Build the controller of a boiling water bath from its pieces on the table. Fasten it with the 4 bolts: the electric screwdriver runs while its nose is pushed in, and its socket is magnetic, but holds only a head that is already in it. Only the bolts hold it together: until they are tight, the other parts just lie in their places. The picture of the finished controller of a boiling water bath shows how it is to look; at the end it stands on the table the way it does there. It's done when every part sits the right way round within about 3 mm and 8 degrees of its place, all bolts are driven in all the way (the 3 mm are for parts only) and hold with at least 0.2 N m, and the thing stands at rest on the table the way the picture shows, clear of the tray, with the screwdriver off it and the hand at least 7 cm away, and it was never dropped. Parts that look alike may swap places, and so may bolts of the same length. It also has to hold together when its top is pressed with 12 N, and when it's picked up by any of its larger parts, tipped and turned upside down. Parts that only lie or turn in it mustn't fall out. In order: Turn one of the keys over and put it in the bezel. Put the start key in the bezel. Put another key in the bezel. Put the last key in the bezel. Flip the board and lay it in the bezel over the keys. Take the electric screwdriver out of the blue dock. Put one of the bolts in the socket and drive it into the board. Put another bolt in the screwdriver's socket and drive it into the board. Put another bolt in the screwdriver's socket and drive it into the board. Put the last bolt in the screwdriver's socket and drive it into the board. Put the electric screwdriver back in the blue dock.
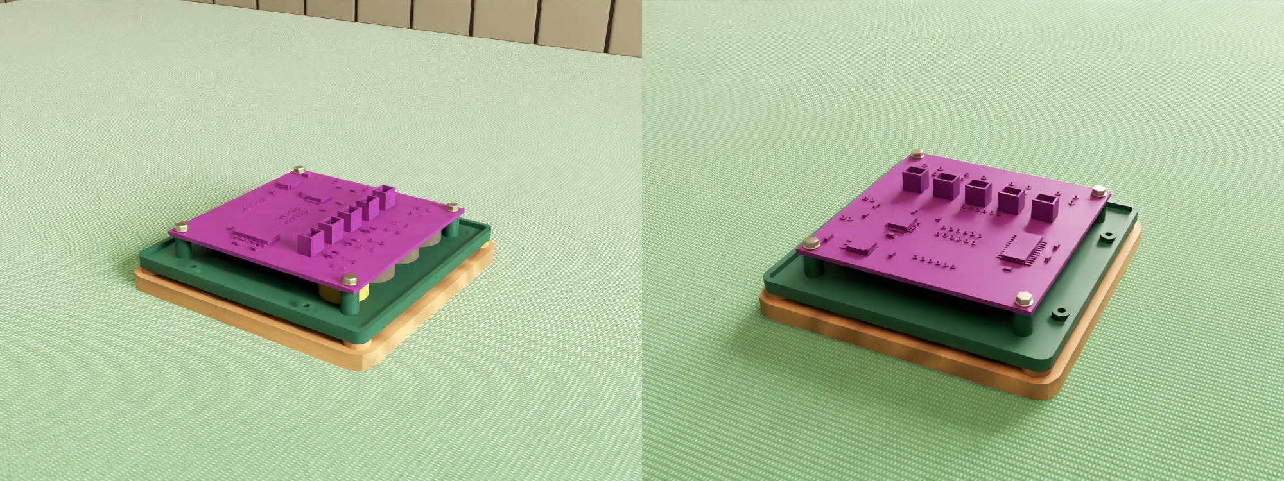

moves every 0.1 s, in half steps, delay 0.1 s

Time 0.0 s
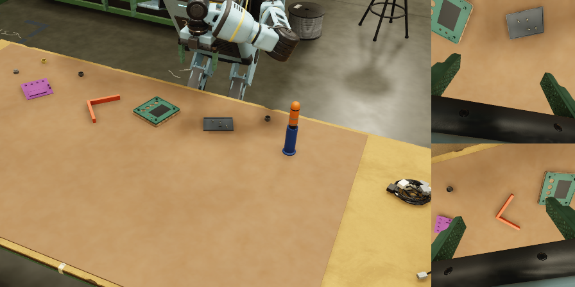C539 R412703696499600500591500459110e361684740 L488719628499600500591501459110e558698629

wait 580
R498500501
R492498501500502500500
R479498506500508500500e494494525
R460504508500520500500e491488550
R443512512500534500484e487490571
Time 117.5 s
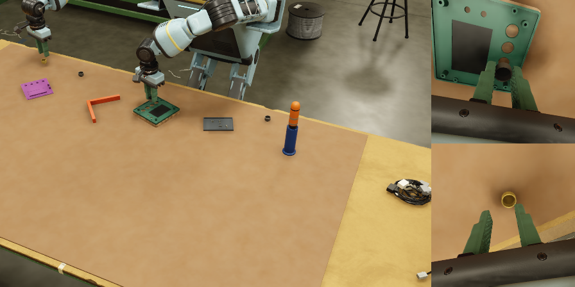C539 R316775741501600501425500566032e364708800 L442776656500600501425499566022e507680647

hold
R498502501
hold
R500500500
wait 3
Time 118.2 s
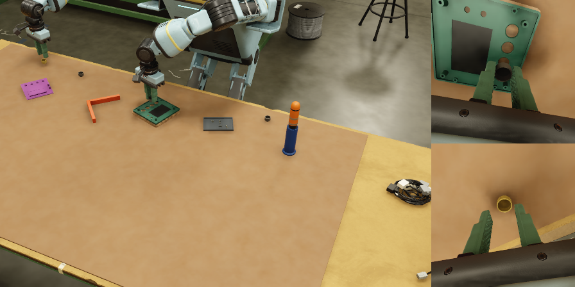C539 R315776741501600501425500566032e363708799 L442776656500600501425499566022e507681647

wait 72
L500502500
L498506501
L498510501
L499512503
L501512502
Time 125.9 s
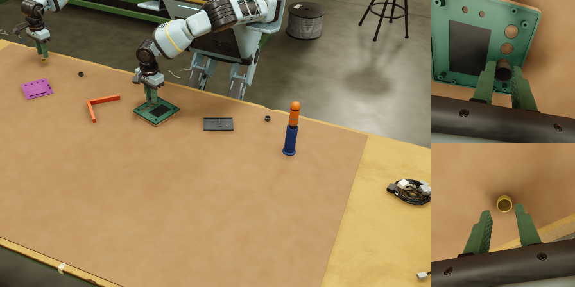C539 R315776741501600501425500566032e363708799 L441777657500600501425499566022e506681647

L500512500
L500512500
L500510500
L500508500
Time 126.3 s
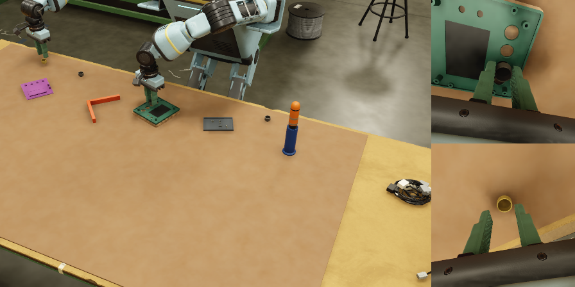C539 R315776741501600501425500566032e363708799 L441780657500600501425499566022e506683647

L502504499
L502502499
hold
L500502500
hold
L498502501
hold
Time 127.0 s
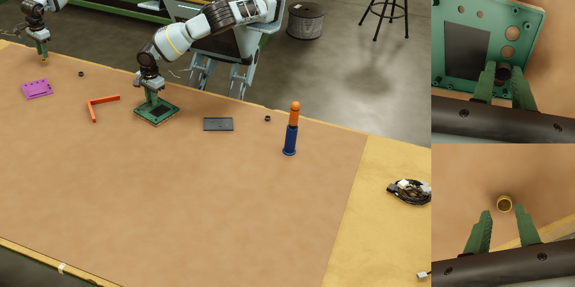C539 R315776741501600501425500566032e363708799 L442781657500600501425499566022e506684647

L499502498
hold
L502500499
hold
L501500502
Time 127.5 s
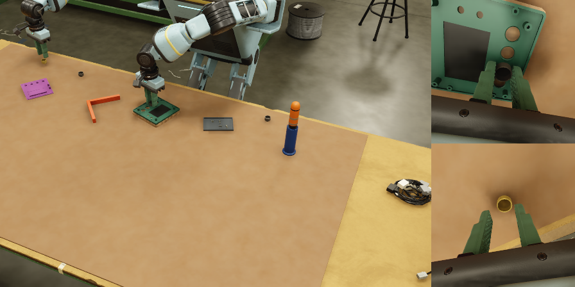C539 R315776741501600501425500566032e363708799 L442781657500600501425499566022e505684647

L498500501
L498502501
L500504500
L500506500e502510495
hold
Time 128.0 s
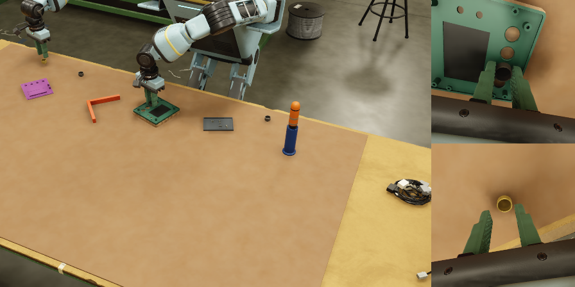C539 R315776741501600501425500566032e363708799 L441781657500600501425500566022e505684647

hold
hold
hold
hold
L500504500
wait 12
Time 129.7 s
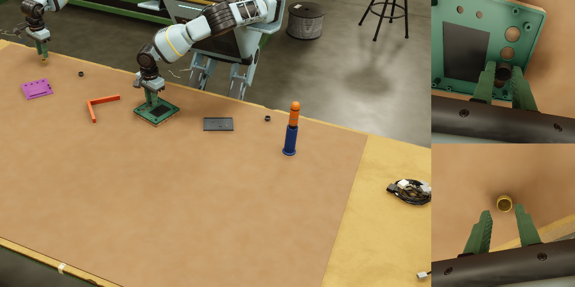C539 R315776741501600501425500566032e363708799 L442781657500600501425499566022e506685647

hold
hold
hold
hold
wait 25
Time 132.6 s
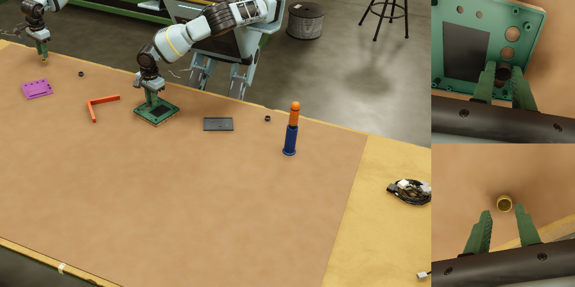C539 R315776741501600501425500566032e363708799 L442781657500600501425499566022e506685647

hold
hold
hold
hold
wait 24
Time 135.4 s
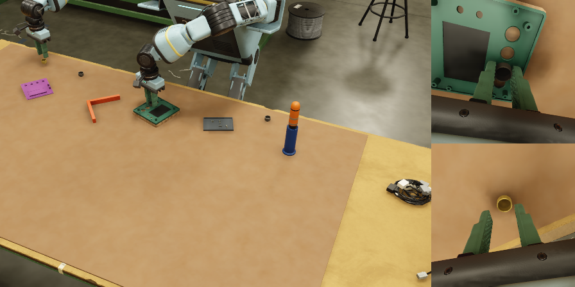C539 R315776741501600501425500566032e363708799 L441781657500600501425499566022e506685647

hold
hold
hold
hold
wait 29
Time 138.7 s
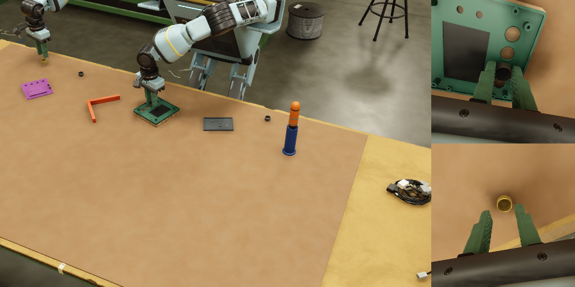C539 R315776741501600501425500566032e363708799 L441781657500600501425499566022e506685647

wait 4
R500502500
R498508501
R499516503
R499522503
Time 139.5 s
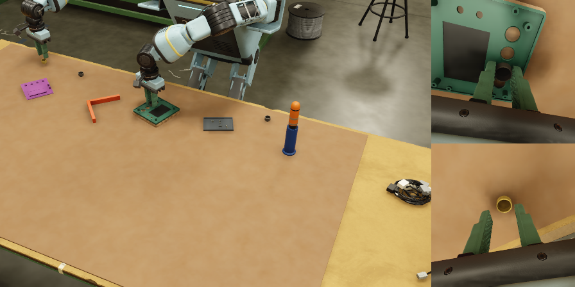C539 R315777742501600501425500566032e363708799 L442781657500600501425499566022e506685647

R499526503
R499526503
R499520503
R498514501
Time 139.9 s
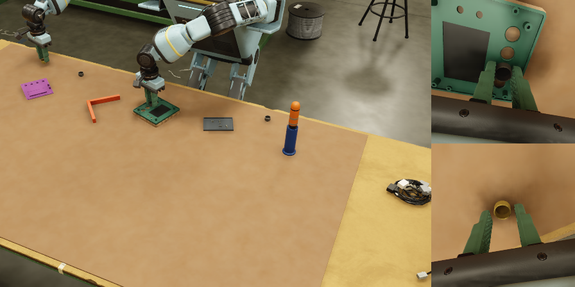C539 R314782742501600501425500566032e363708798 L442781657500600501425499566022e506685647

R500508500
R500504500
hold
R500500500500500500480
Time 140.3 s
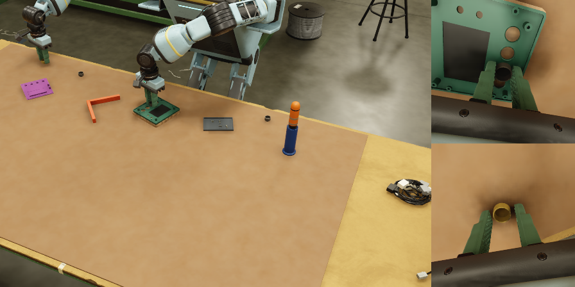C539 R314784742501600501425500566032e363708798 L442781657500600501425499566022e506685647

hold
hold
hold
hold
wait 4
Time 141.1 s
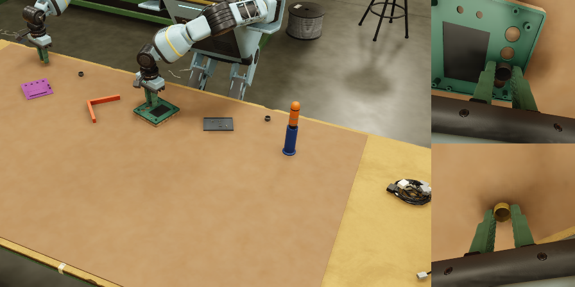C539 R314784742501600501425500566022e363708798 L442781657500600501425499566022e506685647

hold
hold
hold
hold
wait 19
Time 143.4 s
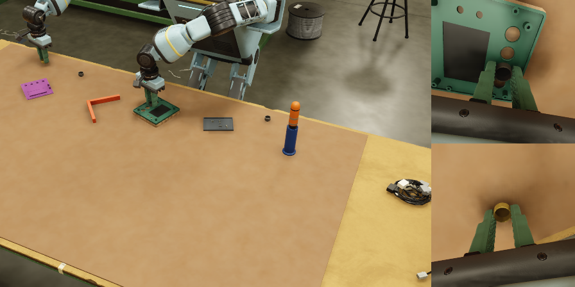C539 R315784742501600501425500566022e363708798 L442781657500600501425499566022e506685647

hold
hold
hold
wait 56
L500504500500500500514
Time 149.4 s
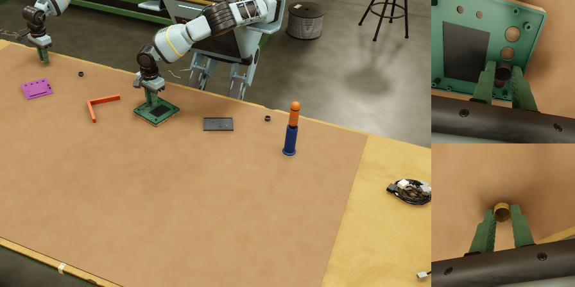C539 R315784742501600501425500566022e363708798 L442781657500600501425499566022e506685647

L500504500500500500507
hold
hold
hold
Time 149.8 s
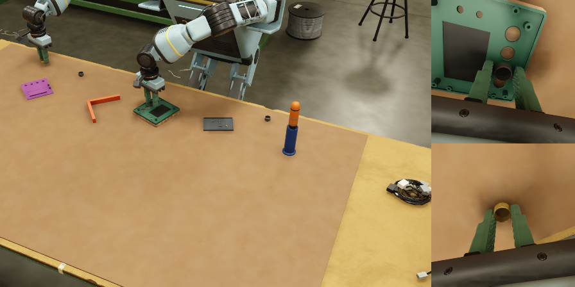C539 R315784742501600501425500566022e363708798 L442781657500600501425499566028e506685647

R501496497 L500500500
R505488496500498500500 L500496500
R517478489500492500500 L500486500
R536470481500484500500 L504476499
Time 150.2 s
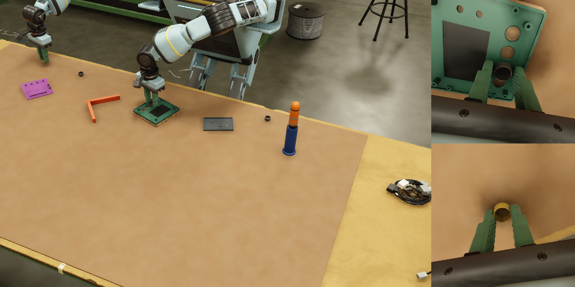C539 R315782742500600501424500565022e363708799 L442781657500600501425499566029e506685647

R550468469500470500500 L518470498
R564468460500458500500 L537468495
R572472452499448498500 L558470490
R575478449499444498500 L576476487500500500504
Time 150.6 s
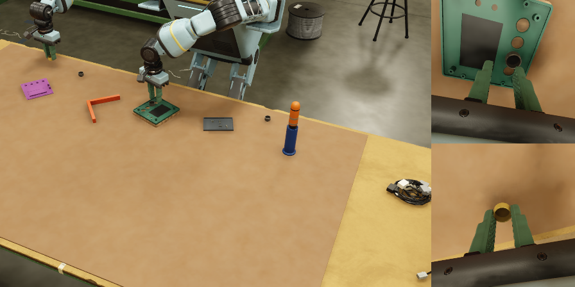C539 R327775734500600500410500544022e364708801 L447775656500600501425499566029e510680645

R581482447500440500500 L590482484
R581484449500440500500 L594486485e582472474
R583486448501442497500e489500474 L596488484e597496467
R585486448501442497500 L596488484e604506469
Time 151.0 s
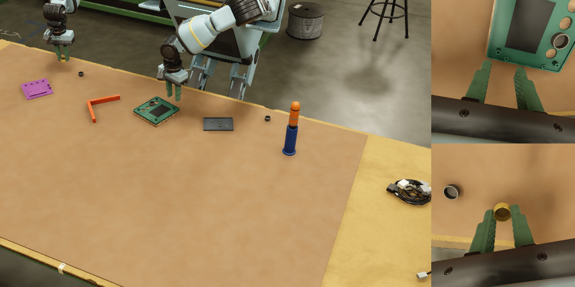C539 R344771724500600500400500502022e363707798 L466771653499600501425499566033e526672640

R585488448500440500500 L598490481e609516471
R585490448500440500500 L598488481e613520478
R585496448499442498500 L600494483e616528485
R585500448499442498500 L598496483e618530495
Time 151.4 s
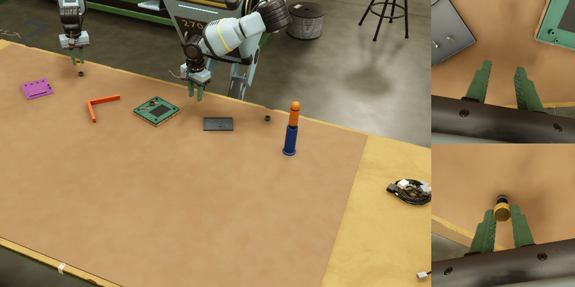C539 R362769713499600501409500458022e359705790 L487768649499600501425499566033e550675634

R583498448499442498500 L598496481e618532504
R581494449500442500500 L598498481e617536513
R581492447500442500500 L598500481e617540523
R580496450500442500500 L598504483e617546536
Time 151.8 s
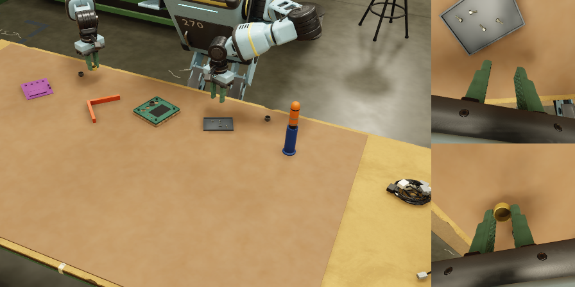C539 R380768701499600501436500424022e356701775 L509768645499600501425499566033e576682635

R581498449499442498500 L598502483e617550547
R583500448499442498500 L599502485
R585498446499442498500 L598506481e601540566
R585502448500442500500 L596516484e593552573
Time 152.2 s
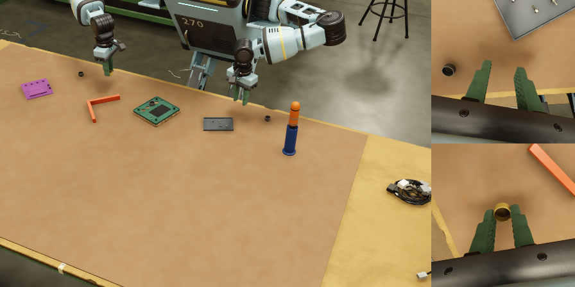C539 R398768690499600501474500403022e356697755 L530768642499600501425499566033e602691645

R584498444500442500500e526492397 L590514484
R585500446500442500500 L584516486e567538572
R582504445499442498500e539492403 L567520486
R582510451499442498500 L551526488
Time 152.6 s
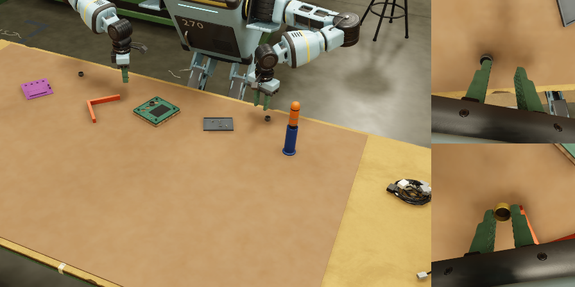C539 R416768679499600501518501402022e361695733 L549772639499600501425499566033e619701661

R577508449498442501500 L529520492
R577514449500442500500 L514516497
R571518451499448498500e554508427
R565520457499456498500
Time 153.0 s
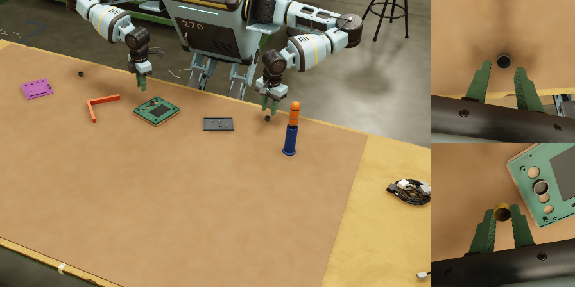C539 R433771668499600501558501418022e372696714 L555776637500600501425499566033e624705667

R550522467498466501500
R537524478500478500500
R523516487499488498500 L500500500
R512510493
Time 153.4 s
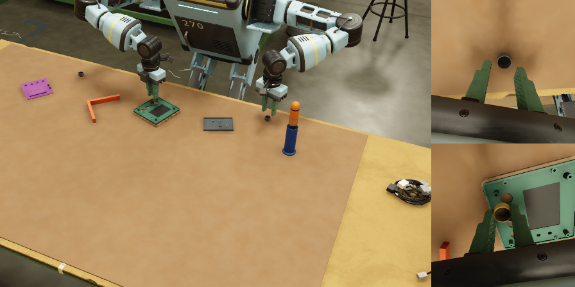C539 R443775661499600500574501433022e381699703 L555776637500600501425499566033e624704667

hold
R502502499
hold
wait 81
R503504501
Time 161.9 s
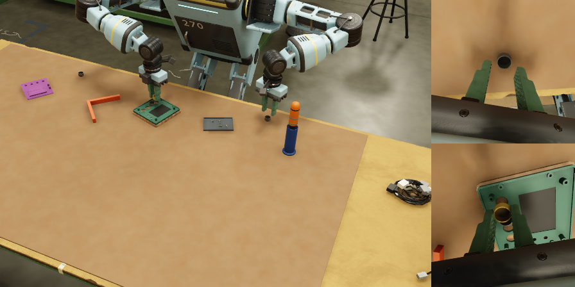C539 R444776661500600500575500434022e383700702 L555776637500600501425499566033e624704667

R505508502
R505510502
R503510501
R501510502
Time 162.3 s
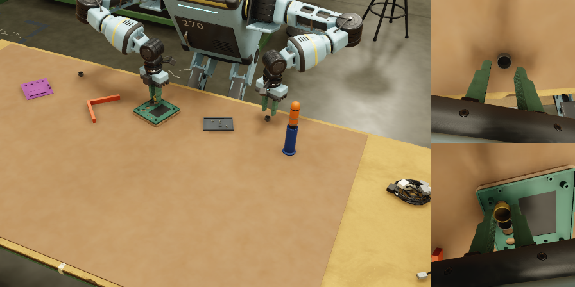C539 R445778661500600500575500434022e383701701 L555776637500600501425499566033e624704667

R499510503
R498508501
R497506499
R498504501
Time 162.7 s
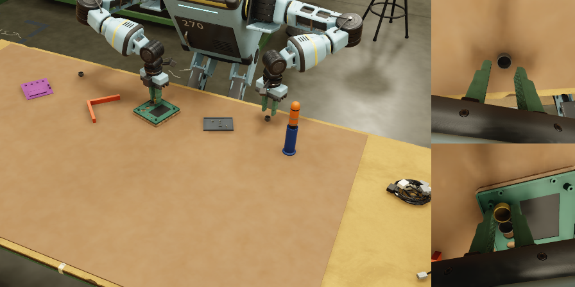C539 R445780661500600500575500434022e383702701 L555776637500600501425499566033e624704667

R500504500
R500502500
hold
R499500503
R498502501
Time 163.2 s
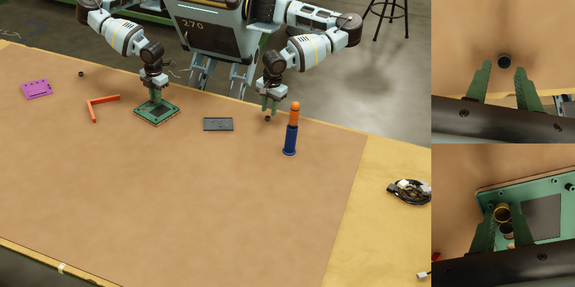C539 R444780661500600500575500434022e383703701 L555776637500600501425499566033e624704667

hold
hold
R502502499
hold
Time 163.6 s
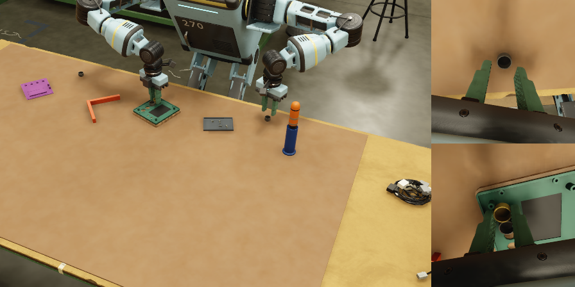C539 R444780661500600500575500434022e383703701 L555776637500600501425499566033e624704667

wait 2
R500502500
hold
R500504500
R500506500
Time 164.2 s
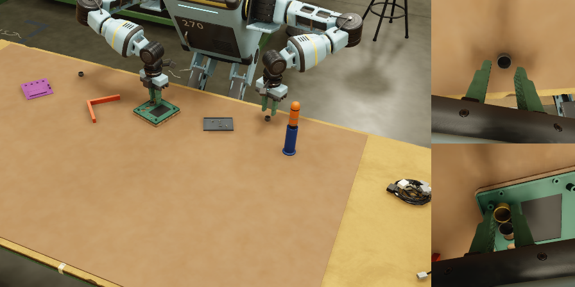C539 R444781661500600500575500434022e383703701 L555776637500600501425499566033e624704667

R501506502
hold
hold
R500500500
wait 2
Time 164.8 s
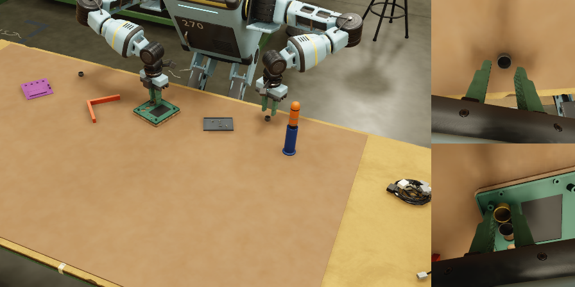C539 R444781661500600500575500434022e383703701 L555776637500600501425499566033e624704667

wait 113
L500502500
L500508500
L499514503
L499522503
L498526501
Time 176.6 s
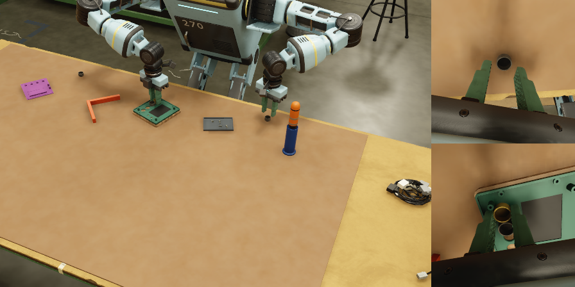C539 R444781661500600500575500434022e383703701 L554777637500600501425499566033e624704666

L497524499
L500520500
L500512500
L500506500
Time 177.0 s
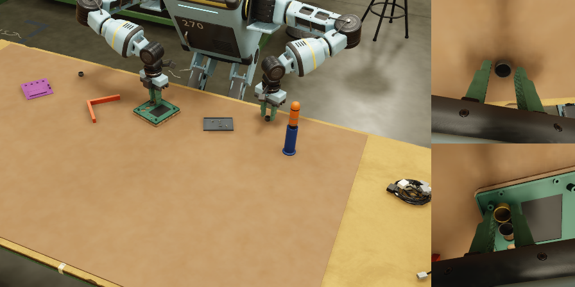C539 R444781661500600500575500434022e383703701 L554783638500600501425499566033e623705665

L500504500
hold
hold
L500500500500500500479
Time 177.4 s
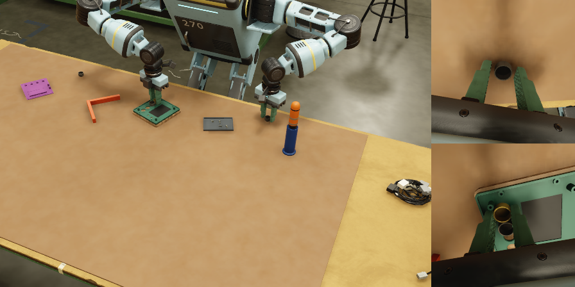C539 R444781661500600500575500434022e383703701 L554784638500600501425499566033e622705665

hold
hold
hold
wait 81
R500500500500500500514
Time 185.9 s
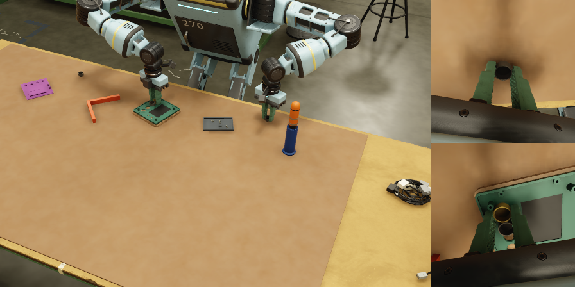C539 R444781661500600500575500434022e383703701 L554784638500600501425499566022e622705665

R500500500500500500507
hold
hold
hold
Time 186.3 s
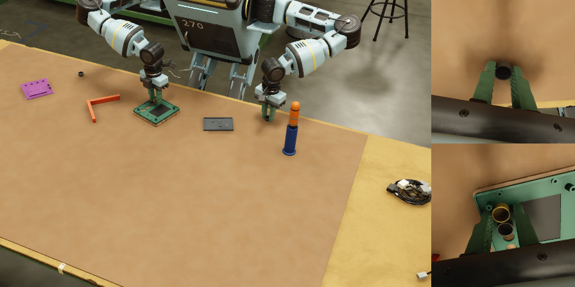C539 R444781661500600500575500434029e383703701 L554784638500600501425499566022e622705665

hold
R500498500 L498496501
R500494500 L496490499
R498484501 L484480502
R495476504 L469468503
R484470510 L450462503
